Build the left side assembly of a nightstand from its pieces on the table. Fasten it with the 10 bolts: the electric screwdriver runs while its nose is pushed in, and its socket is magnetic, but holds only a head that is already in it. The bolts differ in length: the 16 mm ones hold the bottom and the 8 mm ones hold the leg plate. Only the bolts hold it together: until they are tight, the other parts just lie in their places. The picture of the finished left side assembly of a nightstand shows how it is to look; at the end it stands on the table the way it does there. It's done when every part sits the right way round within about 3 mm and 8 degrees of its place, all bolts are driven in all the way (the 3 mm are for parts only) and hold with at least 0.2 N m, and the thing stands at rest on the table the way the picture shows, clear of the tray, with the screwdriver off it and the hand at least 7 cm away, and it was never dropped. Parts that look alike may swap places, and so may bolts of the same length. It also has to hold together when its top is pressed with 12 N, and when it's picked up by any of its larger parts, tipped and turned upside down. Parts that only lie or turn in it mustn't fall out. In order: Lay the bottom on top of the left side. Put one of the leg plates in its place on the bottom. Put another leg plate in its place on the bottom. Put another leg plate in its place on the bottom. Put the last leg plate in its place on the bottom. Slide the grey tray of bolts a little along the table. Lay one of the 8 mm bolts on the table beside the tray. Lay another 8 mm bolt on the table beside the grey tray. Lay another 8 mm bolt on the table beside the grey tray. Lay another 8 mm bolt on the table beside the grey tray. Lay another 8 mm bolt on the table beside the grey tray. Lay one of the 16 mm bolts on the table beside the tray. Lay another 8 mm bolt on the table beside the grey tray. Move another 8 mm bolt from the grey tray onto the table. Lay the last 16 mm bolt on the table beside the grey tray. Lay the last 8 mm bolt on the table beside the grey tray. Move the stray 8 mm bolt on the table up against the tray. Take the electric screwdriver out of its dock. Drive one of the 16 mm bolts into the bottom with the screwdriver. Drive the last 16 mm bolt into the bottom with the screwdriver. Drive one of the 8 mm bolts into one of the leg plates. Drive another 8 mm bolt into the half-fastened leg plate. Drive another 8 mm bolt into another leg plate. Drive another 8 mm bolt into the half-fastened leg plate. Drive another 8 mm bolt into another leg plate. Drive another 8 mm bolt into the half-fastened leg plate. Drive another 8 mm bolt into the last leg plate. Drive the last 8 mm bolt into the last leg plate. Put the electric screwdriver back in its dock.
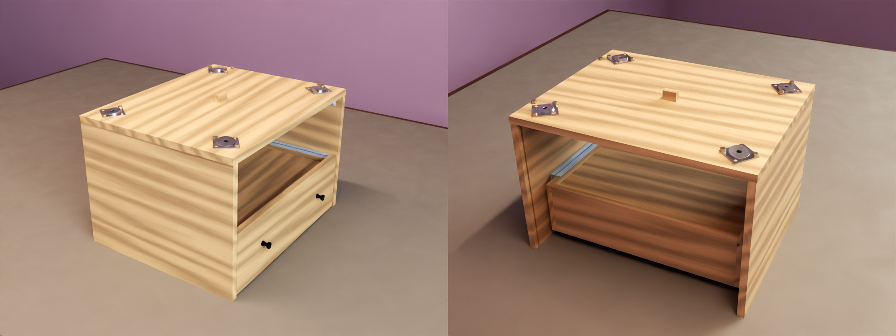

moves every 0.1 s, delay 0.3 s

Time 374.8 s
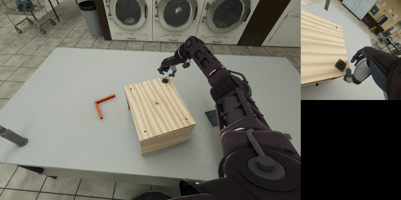C551 R519621389499600496406500535012t514522590i515557591m506537562r492535554l482533549e558577321 E474551

Rr500499501
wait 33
R499499497501501500500
R498501490503503499500
R497501487504505498500
R498500490
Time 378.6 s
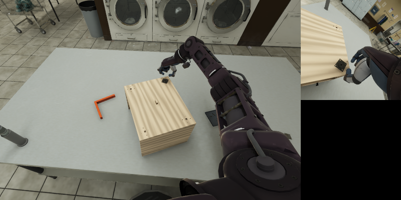C551 R519621389499600496406500535012t514522590i515557591m506537563r492534556l482533550e558577321 E474551

hold
hold
R499500499
hold
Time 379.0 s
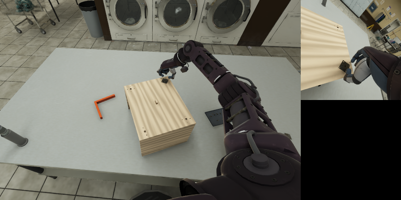C551 R519622386501600500408501539012t514522590i515557591m506537563r492534556l482533550e564579318 E474551

R499499498
hold
hold
hold
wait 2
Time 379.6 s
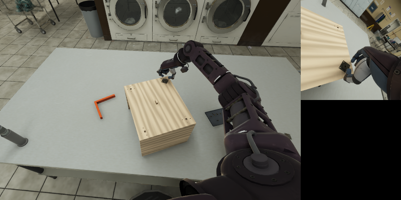C551 R519622386500600500408500539012t514522590i515557591m506537563r492534556l482533550e564580318 E474551

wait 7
R499500498
R499502497500499500500
R499503496
R498504496500499500500
R498504496500499500500
R498504496
R499505498500499500500
